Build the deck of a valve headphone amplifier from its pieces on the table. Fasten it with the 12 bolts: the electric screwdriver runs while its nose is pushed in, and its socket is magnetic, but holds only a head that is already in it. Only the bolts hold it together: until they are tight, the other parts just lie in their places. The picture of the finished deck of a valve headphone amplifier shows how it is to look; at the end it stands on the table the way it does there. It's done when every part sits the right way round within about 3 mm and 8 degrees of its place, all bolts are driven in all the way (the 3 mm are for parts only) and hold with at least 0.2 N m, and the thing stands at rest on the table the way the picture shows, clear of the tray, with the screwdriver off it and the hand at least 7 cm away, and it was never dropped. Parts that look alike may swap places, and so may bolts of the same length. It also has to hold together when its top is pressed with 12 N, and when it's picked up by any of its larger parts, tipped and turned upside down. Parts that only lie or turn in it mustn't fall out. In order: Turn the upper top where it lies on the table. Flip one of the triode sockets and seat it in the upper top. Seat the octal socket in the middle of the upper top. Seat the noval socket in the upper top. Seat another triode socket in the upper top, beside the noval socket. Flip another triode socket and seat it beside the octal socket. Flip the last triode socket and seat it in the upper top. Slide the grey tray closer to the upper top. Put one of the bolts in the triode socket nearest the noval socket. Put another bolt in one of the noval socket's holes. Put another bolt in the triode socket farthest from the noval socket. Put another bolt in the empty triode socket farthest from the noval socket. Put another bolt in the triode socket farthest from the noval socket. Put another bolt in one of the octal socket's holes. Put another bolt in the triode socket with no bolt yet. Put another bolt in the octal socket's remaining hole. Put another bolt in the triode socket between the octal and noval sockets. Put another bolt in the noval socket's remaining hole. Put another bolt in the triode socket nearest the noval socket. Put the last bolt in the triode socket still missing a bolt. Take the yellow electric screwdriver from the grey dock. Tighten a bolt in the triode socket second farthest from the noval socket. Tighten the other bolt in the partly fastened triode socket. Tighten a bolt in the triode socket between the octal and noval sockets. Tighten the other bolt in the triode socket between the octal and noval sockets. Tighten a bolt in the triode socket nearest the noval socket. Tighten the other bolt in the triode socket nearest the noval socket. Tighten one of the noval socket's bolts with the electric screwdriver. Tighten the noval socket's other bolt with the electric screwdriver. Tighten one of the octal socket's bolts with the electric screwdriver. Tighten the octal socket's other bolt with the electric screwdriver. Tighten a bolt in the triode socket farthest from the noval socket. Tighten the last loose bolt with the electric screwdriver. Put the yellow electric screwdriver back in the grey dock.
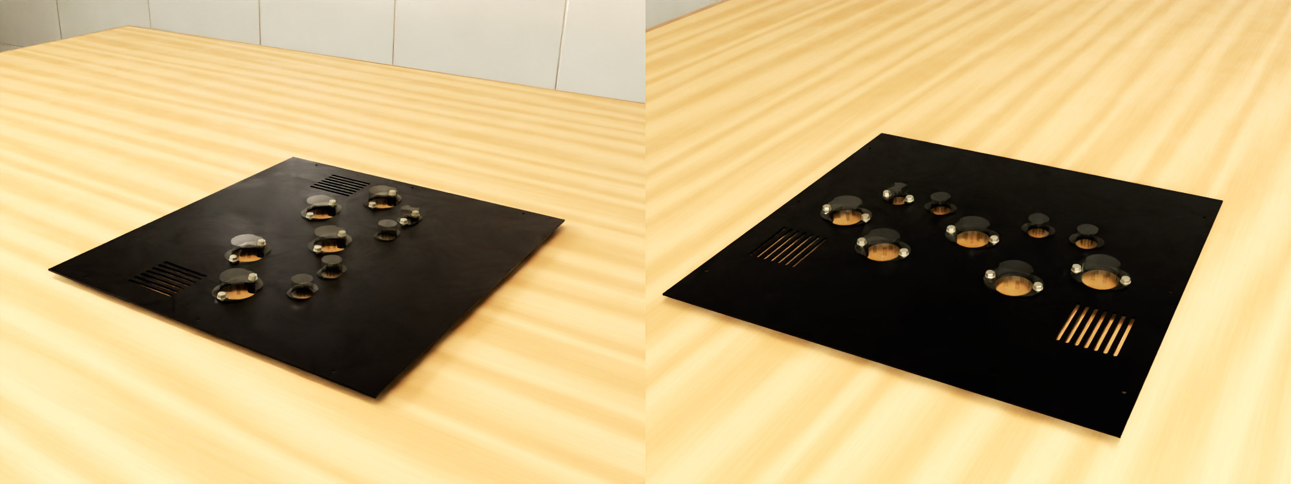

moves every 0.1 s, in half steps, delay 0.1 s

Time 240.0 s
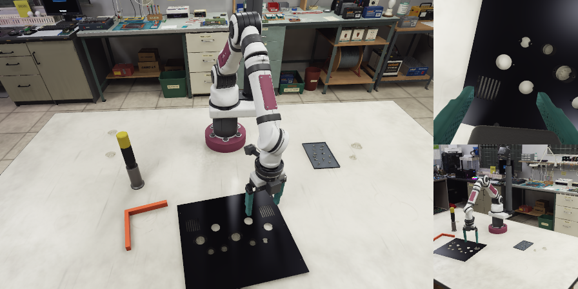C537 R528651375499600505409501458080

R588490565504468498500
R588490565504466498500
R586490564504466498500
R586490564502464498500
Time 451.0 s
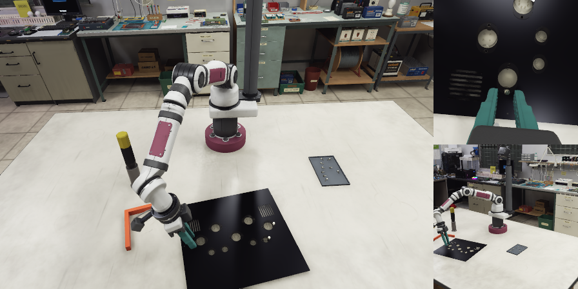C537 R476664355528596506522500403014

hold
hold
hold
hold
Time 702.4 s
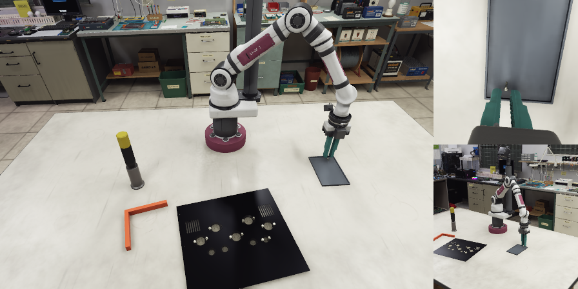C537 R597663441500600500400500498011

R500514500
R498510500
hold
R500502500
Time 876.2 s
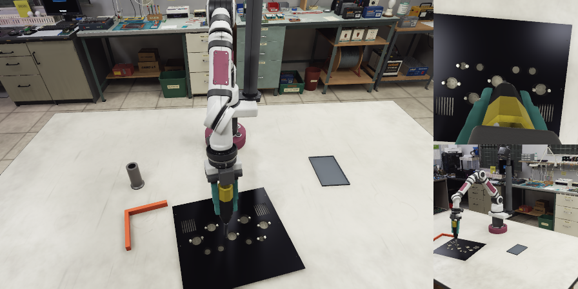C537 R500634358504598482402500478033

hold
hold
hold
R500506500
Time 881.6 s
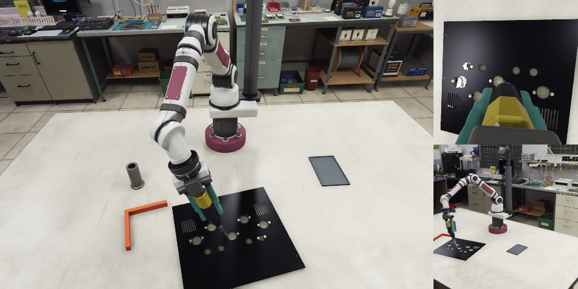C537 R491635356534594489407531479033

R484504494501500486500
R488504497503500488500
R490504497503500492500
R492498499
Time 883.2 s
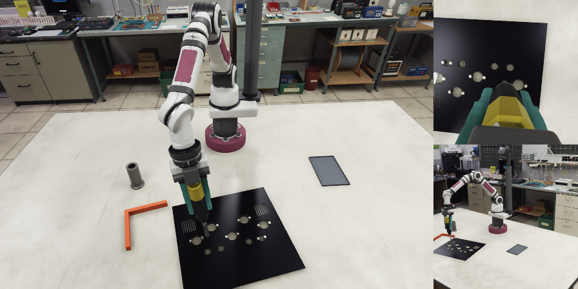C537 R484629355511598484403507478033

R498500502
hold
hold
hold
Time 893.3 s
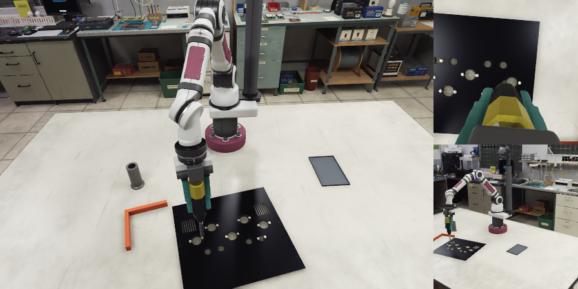C537 R483629356504598482402500478033

R500500498
hold
hold
hold
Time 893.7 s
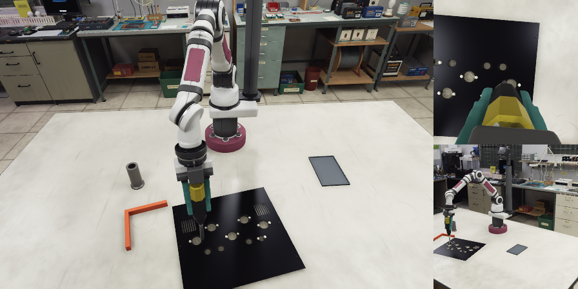C537 R483630356504598481402500478033

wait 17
R499500512
R495506530
R495508530
R498508516
R502506502
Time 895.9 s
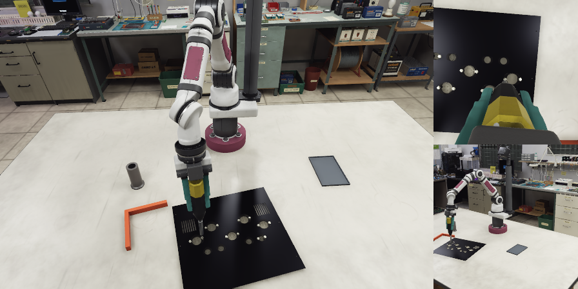C537 R482631360504598481402500478033

R502508500
R500504498
R500502496
R501498494
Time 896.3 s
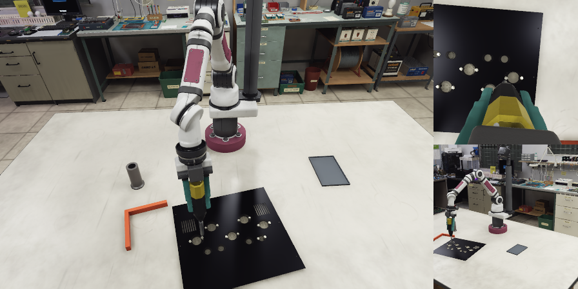C537 R483633360504598481402500478033

hold
R500492500
R498488500
R501484490
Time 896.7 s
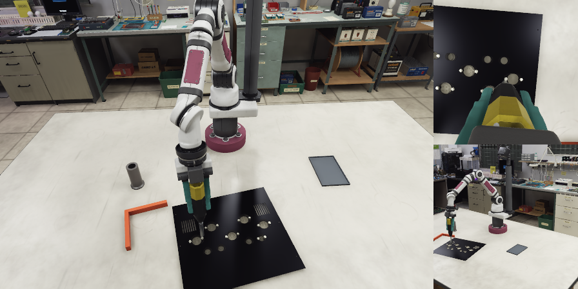C537 R483633359504598481402500478033

R502482476
R502484476
R501492486
R500496496
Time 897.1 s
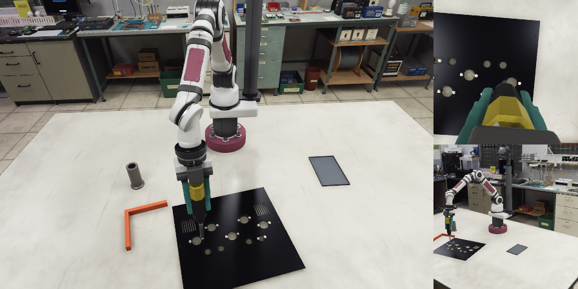C537 R483630356504598482402500478033

hold
hold
hold
hold
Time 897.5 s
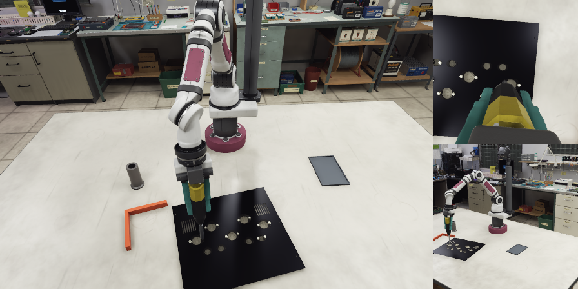C537 R483629355504598481402500478033

hold
hold
hold
hold
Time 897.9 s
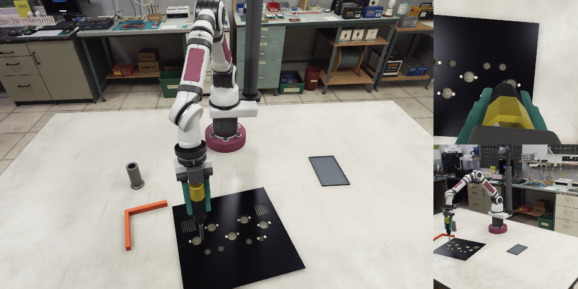C537 R483630355504598481402500478033

hold
hold
hold
hold
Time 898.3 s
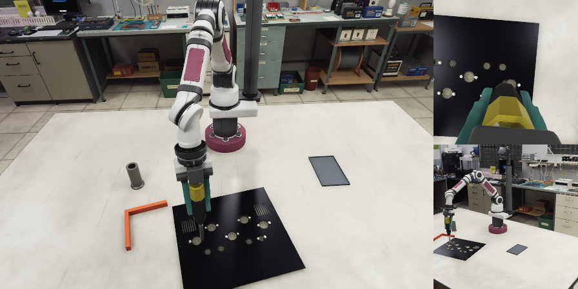C537 R483630355504598481402500478033

hold
hold
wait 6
R502502504
R501510512
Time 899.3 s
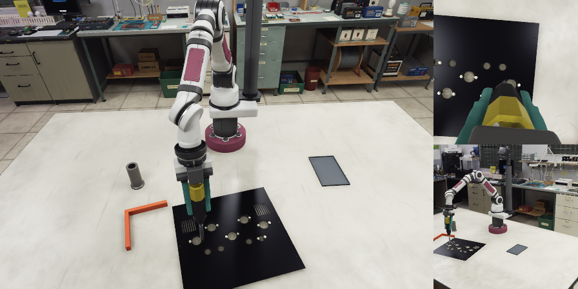C537 R483630355504598481402500478033

R501512512
R499508508
hold
R498500500
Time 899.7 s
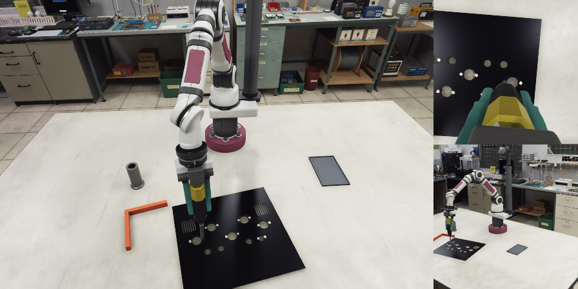C537 R483632357504598481402500478033

R498500500
R498500500
R500500500
R500500500
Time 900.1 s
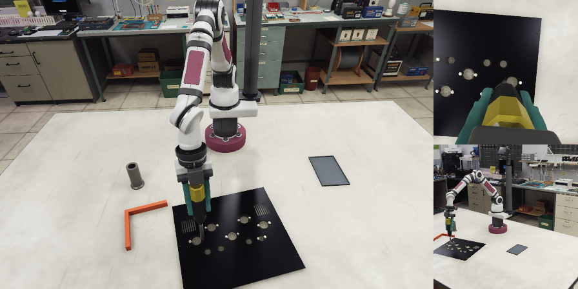C537 R483632357504598481402500478033

hold
hold
R502502500
hold
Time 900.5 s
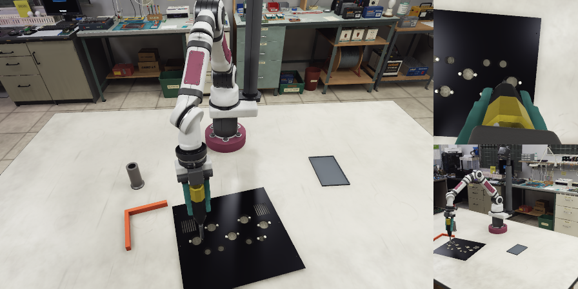C537 R483632357504598481402500478033

R500504500
R500506500
R500508500
R500510500
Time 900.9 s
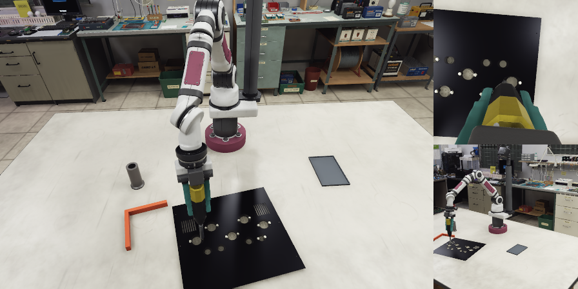C537 R483633357504598481402500478033

R500510500
hold
R502508500
hold
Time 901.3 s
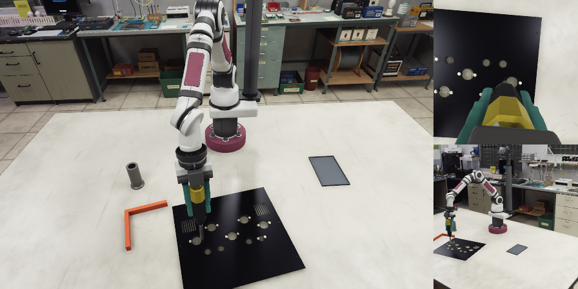C537 R483633357504598481402500478033

hold
R500508500
hold
hold
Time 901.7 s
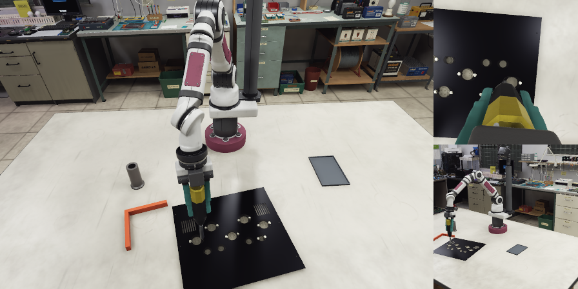C537 R483634357504598482402500478033

R500510500
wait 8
R500512500
hold
hold
hold
hold
hold
R502514500
hold
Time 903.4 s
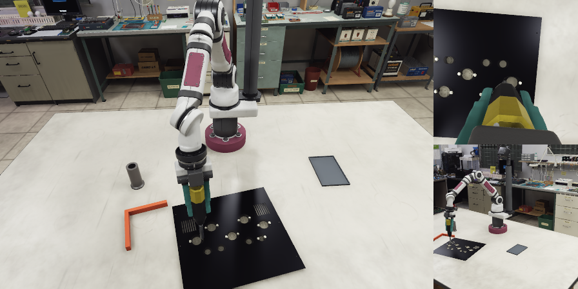C537 R483634357504598482402500478033

hold
hold
hold
hold
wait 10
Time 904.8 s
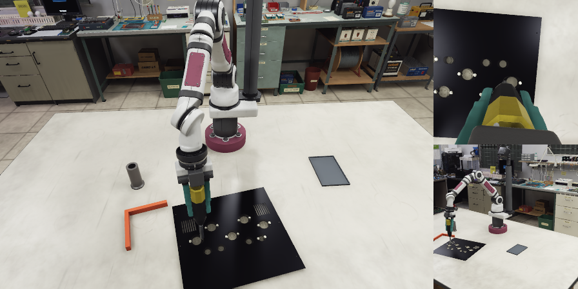C537 R483634357504598482402499478033

hold
R500510500
R500500500
R500492500
R502482500
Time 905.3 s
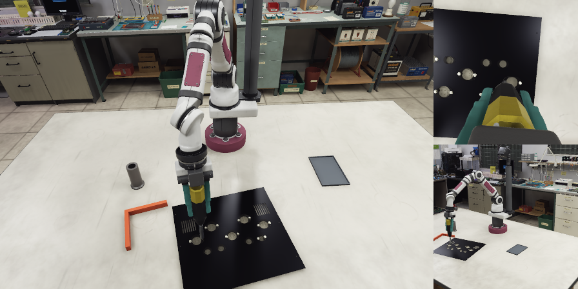C537 R483633357504598482402500478033

R502482500
hold
hold
hold
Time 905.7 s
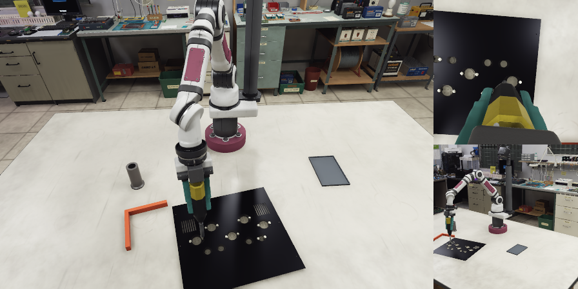C537 R483631357504598481402500478033

hold
hold
R500494500
R498486498
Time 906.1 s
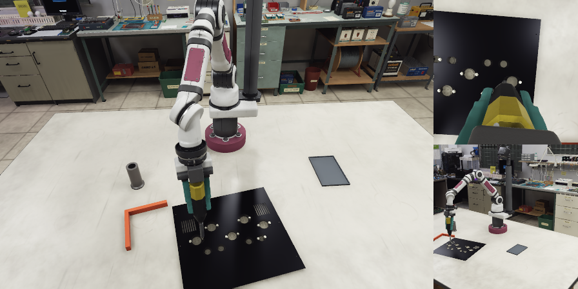C537 R483631357504598481402500478033

R499484494
R501494492
R503504490
hold
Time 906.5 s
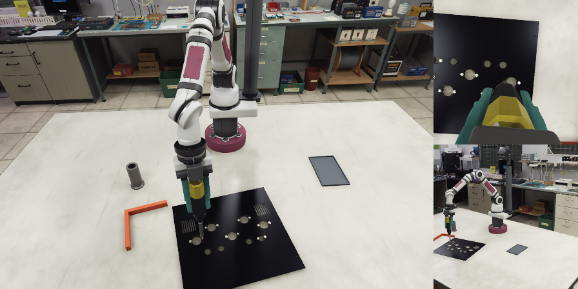C537 R483629356504598482402500478033

hold
hold
hold
R500498500
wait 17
R497502512
R493506529
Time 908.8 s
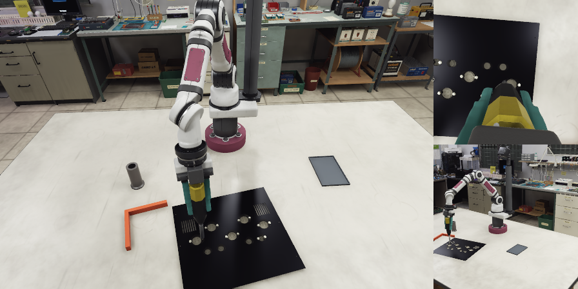C537 R483630356504598481402500478033

R495508532
R498508516
R500508504
R500506500
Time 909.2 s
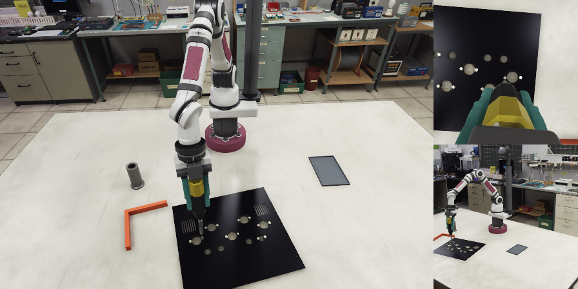C537 R482632360504598481402500478033

R500504498
R503500494
R503498494
hold
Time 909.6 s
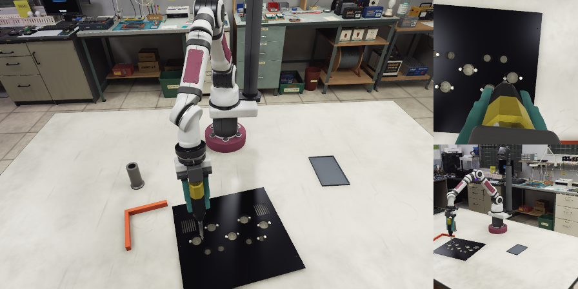C537 R482633360504598481402500478033

R500494498
R498490500
R499484492
R502480478
